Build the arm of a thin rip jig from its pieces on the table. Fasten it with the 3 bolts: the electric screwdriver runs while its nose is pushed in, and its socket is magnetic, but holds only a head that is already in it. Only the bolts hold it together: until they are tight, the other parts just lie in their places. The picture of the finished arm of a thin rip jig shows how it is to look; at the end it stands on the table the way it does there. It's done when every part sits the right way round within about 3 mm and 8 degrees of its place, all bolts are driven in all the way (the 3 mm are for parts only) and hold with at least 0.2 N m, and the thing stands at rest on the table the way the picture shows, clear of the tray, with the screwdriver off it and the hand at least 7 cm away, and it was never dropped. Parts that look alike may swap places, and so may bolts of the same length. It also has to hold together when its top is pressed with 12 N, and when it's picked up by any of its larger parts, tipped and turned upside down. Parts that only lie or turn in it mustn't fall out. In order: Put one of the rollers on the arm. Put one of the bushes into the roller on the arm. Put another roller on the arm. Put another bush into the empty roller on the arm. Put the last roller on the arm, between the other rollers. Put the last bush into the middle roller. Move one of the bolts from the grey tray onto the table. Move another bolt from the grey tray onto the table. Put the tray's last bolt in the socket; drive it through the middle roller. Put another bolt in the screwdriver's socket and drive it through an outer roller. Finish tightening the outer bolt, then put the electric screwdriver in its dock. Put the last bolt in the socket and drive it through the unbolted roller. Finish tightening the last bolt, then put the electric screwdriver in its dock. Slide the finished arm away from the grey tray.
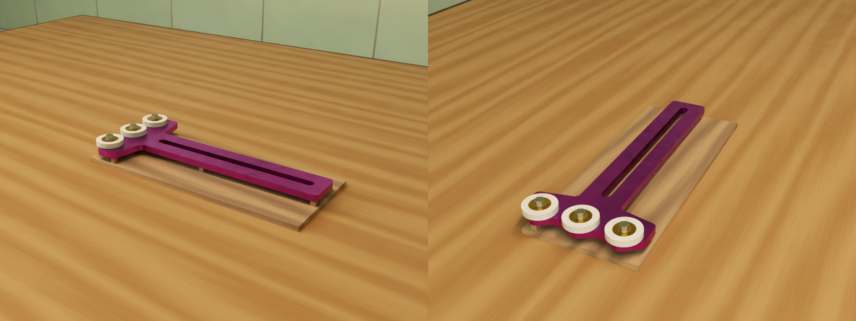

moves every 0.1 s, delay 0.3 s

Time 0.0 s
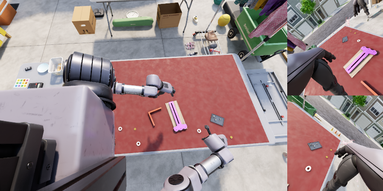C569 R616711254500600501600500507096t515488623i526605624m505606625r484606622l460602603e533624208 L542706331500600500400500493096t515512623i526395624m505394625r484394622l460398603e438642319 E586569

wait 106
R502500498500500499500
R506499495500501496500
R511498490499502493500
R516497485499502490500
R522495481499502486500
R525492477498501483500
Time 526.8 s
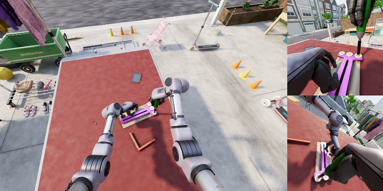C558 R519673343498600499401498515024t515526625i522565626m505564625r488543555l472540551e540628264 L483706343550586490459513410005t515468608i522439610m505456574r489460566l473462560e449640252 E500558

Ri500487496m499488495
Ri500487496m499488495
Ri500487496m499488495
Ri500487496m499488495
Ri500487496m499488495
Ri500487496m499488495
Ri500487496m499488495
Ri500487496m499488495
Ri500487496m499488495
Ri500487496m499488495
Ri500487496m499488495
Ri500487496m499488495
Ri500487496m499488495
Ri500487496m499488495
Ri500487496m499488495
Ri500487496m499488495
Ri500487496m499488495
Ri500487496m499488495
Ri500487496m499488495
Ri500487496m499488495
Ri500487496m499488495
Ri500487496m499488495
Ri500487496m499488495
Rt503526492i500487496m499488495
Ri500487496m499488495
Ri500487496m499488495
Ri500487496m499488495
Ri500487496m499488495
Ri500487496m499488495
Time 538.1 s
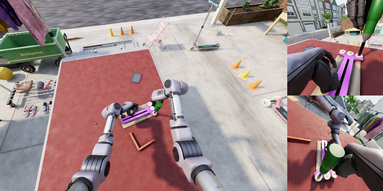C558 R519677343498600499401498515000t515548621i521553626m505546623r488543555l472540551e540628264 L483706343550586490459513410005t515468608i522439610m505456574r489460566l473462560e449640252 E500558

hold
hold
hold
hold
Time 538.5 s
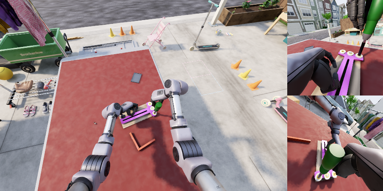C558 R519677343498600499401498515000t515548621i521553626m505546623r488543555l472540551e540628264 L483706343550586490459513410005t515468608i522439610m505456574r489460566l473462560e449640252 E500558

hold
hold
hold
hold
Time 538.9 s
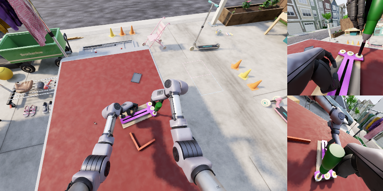C558 R519677343498600499401498515000t515548621i521553626m505546623r488543555l472540551e540628264 L483706343550586490459513410005t515468608i522439610m505456574r489460566l473462560e449640252 E500558

hold
hold
hold
hold
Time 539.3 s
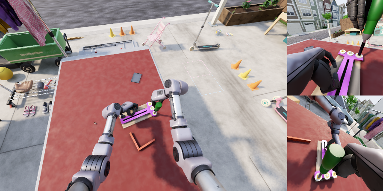C558 R519677343498600499401498515000t515548621i521553626m505546623r488543555l472540551e540628264 L483706343550586490459513410005t515468608i522439610m505456574r489460566l473462560e449640252 E500558

hold
hold
hold
hold
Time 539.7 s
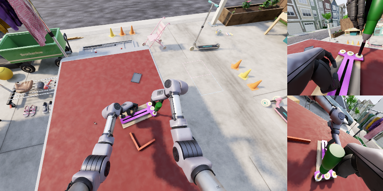C558 R519677343498600499401498515000t515548621i521553626m505546623r488543555l472540551e540628264 L483706343550586490459513410005t515468608i522439610m505456574r489460566l473462560e449640252 E500558

hold
hold
hold
hold
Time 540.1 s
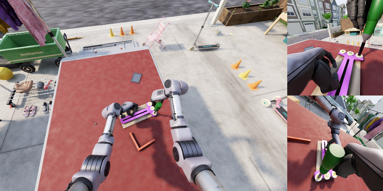C558 R519677343498600499401498515000t515548621i521553626m505546623r488543555l472540551e540628264 L483706343550586490459513410005t515468608i522439610m505456574r489460566l473462560e449640252 E500558

hold
hold
hold
hold
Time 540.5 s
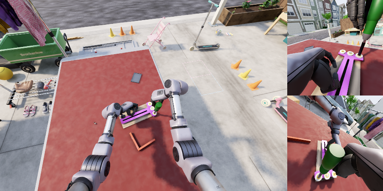C558 R519677343498600499401498515000t515548621i521553626m505546623r488543555l472540551e540628264 L483706343550586490459513410005t515468608i522439610m505456574r489460566l473462560e449640252 E500558

hold
hold
hold
hold
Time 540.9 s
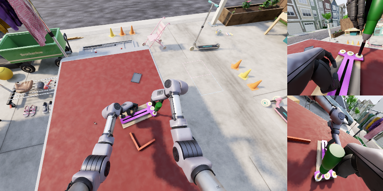C558 R519677343498600499401498515000t515548621i521553626m505546623r488543555l472540551e540628264 L483706343550586490459513410005t515468608i522439610m505456574r489460566l473462560e449640252 E500558

hold
hold
hold
hold
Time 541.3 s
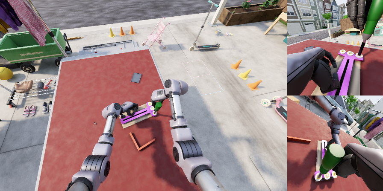C558 R519677343498600499401498515000t515548621i521553626m505546623r488543555l472540551e540628264 L483706343550586490459513410005t515468608i522439610m505456574r489460566l473462560e449640252 E500558

hold
hold
hold
hold
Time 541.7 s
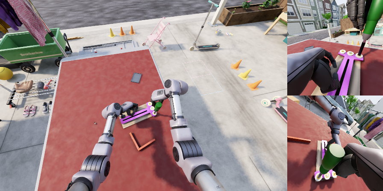C558 R519677343498600499401498515000t515548621i521553626m505546623r488543555l472540551e540628264 L483706343550586490459513410005t515468608i522439610m505456574r489460566l473462560e449640252 E500558

hold
hold
hold
hold
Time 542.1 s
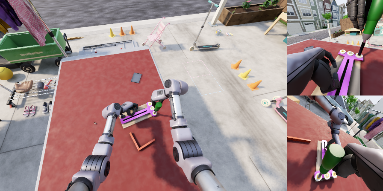C558 R519677343498600499401498515000t515548621i521553626m505546623r488543555l472540551e540628264 L483706343550586490459513410005t515468608i522439610m505456574r489460566l473462560e449640252 E500558

hold
hold
hold
hold
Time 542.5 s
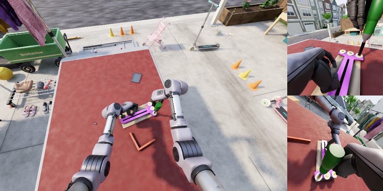C558 R519677343498600499401498515000t515548621i521553626m505546623r488543555l472540551e540628264 L483706343550586490459513410005t515468608i522439610m505456574r489460566l473462560e449640252 E500558

hold
hold
hold
hold
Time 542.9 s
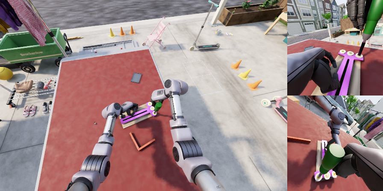C558 R519677343498600499401498515000t515548621i521553626m505546623r488543555l472540551e540628264 L483706343550586490459513410005t515468608i522439610m505456574r489460566l473462560e449640252 E500558

hold
hold
hold
hold
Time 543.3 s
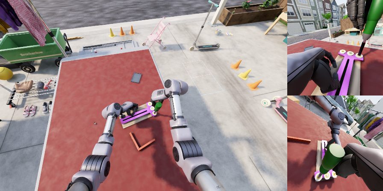C558 R519677343498600499401498515000t515548621i521553626m505546623r488543555l472540551e540628264 L483706343550586490459513410005t515468608i522439610m505456574r489460566l473462560e449640252 E500558

hold
hold
hold
hold
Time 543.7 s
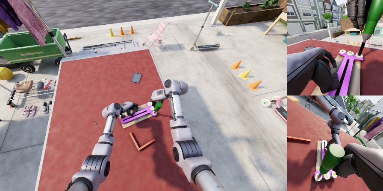C558 R519677343498600499401498515000t515548621i521553626m505546623r488543555l472540551e540628264 L483706343550586490459513410005t515468608i522439610m505456574r489460566l473462560e449640252 E500558

hold
hold
hold
hold
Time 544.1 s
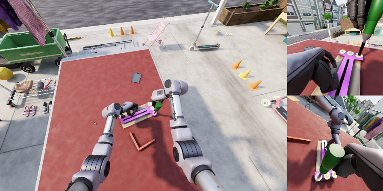C558 R519677343498600499401498515000t515548621i521553626m505546623r488543555l472540551e540628264 L483706343550586490459513410005t515468608i522439610m505456574r489460566l473462560e449640252 E500558

hold
hold
hold
hold
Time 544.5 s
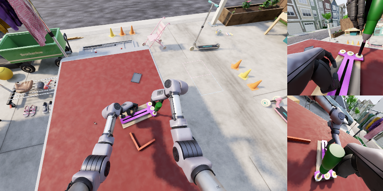C558 R519677343498600499401498515000t515548621i521553626m505546623r488543555l472540551e540628264 L483706343550586490459513410005t515468608i522439610m505456574r489460566l473462560e449640252 E500558

hold
hold
hold
hold
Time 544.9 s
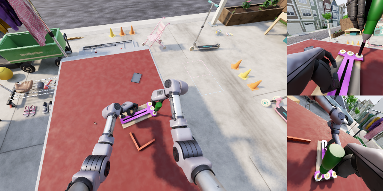C558 R519677343498600499401498515000t515548621i521553626m505546623r488543555l472540551e540628264 L483706343550586490459513410005t515468608i522439610m505456574r489460566l473462560e449640252 E500558

hold
hold
hold
hold
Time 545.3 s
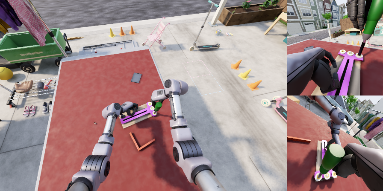C558 R519677343498600499401498515000t515548621i521553626m505546623r488543555l472540551e540628264 L483706343550586490459513410005t515468608i522439610m505456574r489460566l473462560e449640252 E500558

hold
R499500501
hold
R499500501
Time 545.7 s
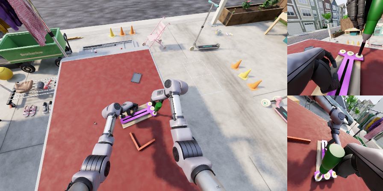C558 R519677343498600499401498515000t515548621i521553626m505546623r488543555l472540551e540628264 L483706343550586490459513410005t515468608i522439610m505456574r489460566l473462560e449640252 E500558

R499500501
R499500502
R499500503
R499500503
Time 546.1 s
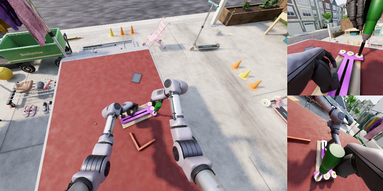C558 R518677344498600499401498515000t515548621i521553626m505546623r488543555l472540551e540628264 L483706343550586490459513410005t515468608i522439610m505456574r489460566l473462560e449640252 E500558

R499500502
R498500502
R498500503
R499500503
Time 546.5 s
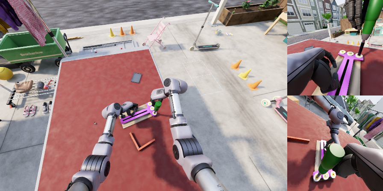C558 R518677345498600499401498515000t515548621i521553626m505546623r488543555l472540551e540627265 L483706343550586490459513410005t515468608i522439610m505456574r489460566l473462560e449640252 E500558

R499500502
R499500502
R499501503
R499501503
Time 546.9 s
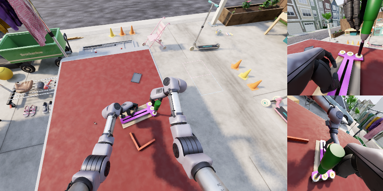C558 R517677346498600498401498515000t515548621i521553626m505546623r488543555l472540551e540625267 L483706344550586490459513410005t515468608i522439610m505456574r489460566l473462560e449640252 E500558

R499500502
R498500502
R498500502
R498500503
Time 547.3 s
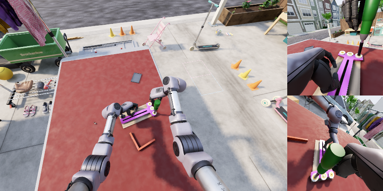C558 R517677347498600499401498515000t515548621i521553626m505546623r488543555l472540551e540624268 L483706344550586490459513410005t515468608i522439610m505456574r489460566l473462560e449640252 E500558

R499501503
R499500502
R499500502
R498501502
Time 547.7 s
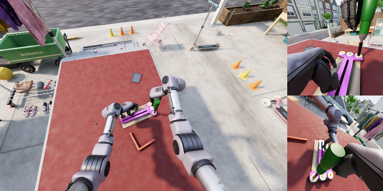C558 R516677349498600498401498515000t515548621i521553626m505546623r488543555l472540551e539622269 L483706343550586490459513410005t515468608i522439610m505456574r489460566l473462560e449640252 E500558

R499500503
R499500503
R499500503
R498500503
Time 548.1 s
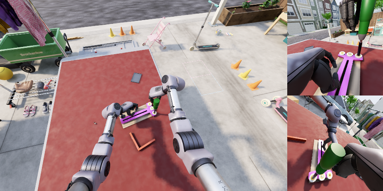C558 R516677350498600498401498515000t515548621i521553626m505546623r488543555l472540551e539620271 L483706344550586490459513410005t515468608i522439610m505456574r489460566l473462560e449640252 E500558

R498500502
R499500502
R499500503
hold
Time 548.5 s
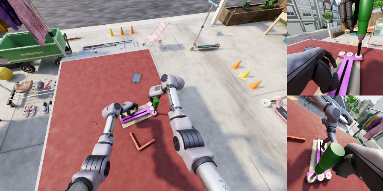C558 R515677351498600499401498515000t515548621i521553626m505546623r488543555l472540551e539618272 L483706343550586490459513410005t515468608i522439610m505456574r489460566l473462560e449640252 E500558

R499499502
R499500501
hold
hold
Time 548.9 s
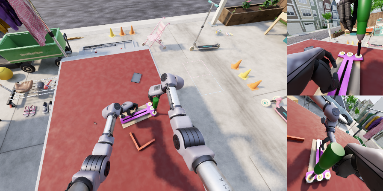C558 R515677352498600499401498516000t515548621i521553626m505546623r488543555l472540551e539617273 L483706344550586490459513410005t515468608i522439610m505456574r489460566l473462560e449640252 E500558

hold
hold
hold
hold
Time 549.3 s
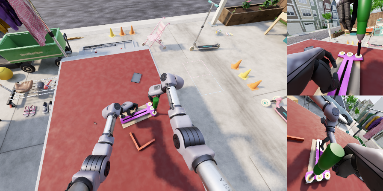C558 R515677352498600499401498515000t515548621i521553626m505546623r488543555l472540551e539616274 L483706343550586490459513410005t515468608i522439610m505456574r489460566l473462560e449640252 E500558

hold
hold
hold
hold
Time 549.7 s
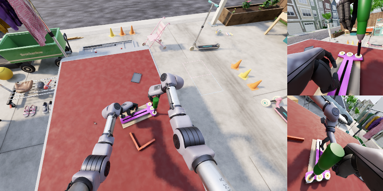C558 R515677352498600499401498515000t515548621i521553626m505546623r488543555l472540551e539616274 L483706343550586490459513410005t515468608i522439610m505456574r489460566l473462560e449640252 E500558

hold
hold
hold
hold
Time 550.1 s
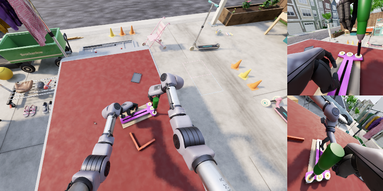C558 R515677352498600499401498515000t515548621i521553626m505546623r488543555l472540551e539616274 L483706343550586490459513410005t515468608i522439610m505456574r489460566l473462560e449640252 E500558

hold
hold
hold
hold
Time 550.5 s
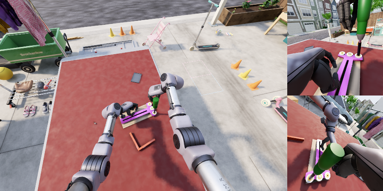C558 R515677352498600499401498515000t515548621i521553626m505546623r488543555l472540551e539616274 L483706343550586490459513410005t515468608i522439610m505456574r489460566l473462560e449640252 E500558

hold
hold
hold
hold
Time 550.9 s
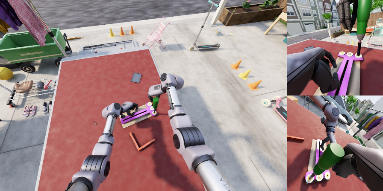C558 R515677352498600499401498515000t515548621i521553626m505546623r488543555l472540551e539616274 L483706343550586490459513410005t515468608i522439610m505456574r489460566l473462560e449640252 E500558

hold
hold
hold
hold
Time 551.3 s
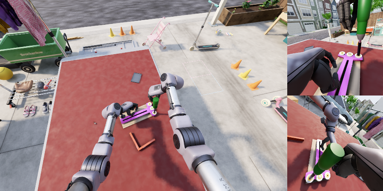C558 R515677352498600499401498515000t515548621i521553626m505546623r488543555l472540551e539616274 L483706343550586490459513410005t515468608i522439610m505456574r489460566l473462560e449640252 E500558

hold
hold
hold
hold
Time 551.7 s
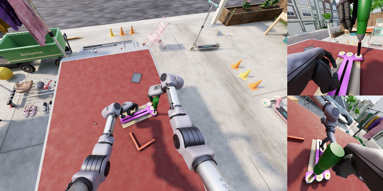C558 R515677352498600499401498515000t515548621i521553626m505546623r488543555l472540551e539616274 L483706343550586490459513410005t515468608i522439610m505456574r489460566l473462560e449640252 E500558

hold
hold
hold
hold
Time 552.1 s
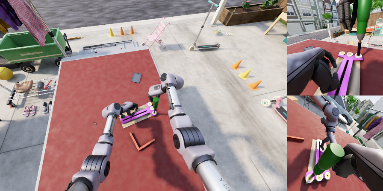C558 R515677352498600499401498515000t515548621i521553626m505546623r488543555l472540551e539616274 L483706343550586490459513410005t515468608i522439610m505456574r489460566l473462560e449640252 E500558

hold
hold
hold
hold
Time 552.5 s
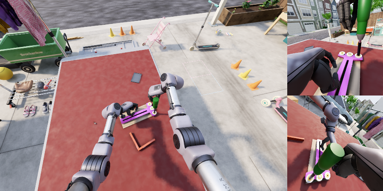C558 R515677352498600499401498515000t515548621i521553626m505546623r488543555l472540551e539616274 L483706343550586490459513410005t515468608i522439610m505456574r489460566l473462560e449640252 E500558

hold
hold
hold
hold
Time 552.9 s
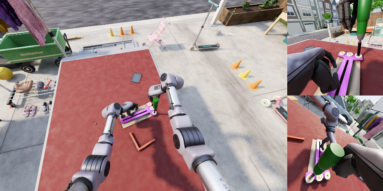C558 R515677352498600499401498515000t515548621i521553626m505546623r488543555l472540551e539616274 L483706343550586490459513410005t515468608i522439610m505456574r489460566l473462560e449640252 E500558

hold
hold
hold
hold
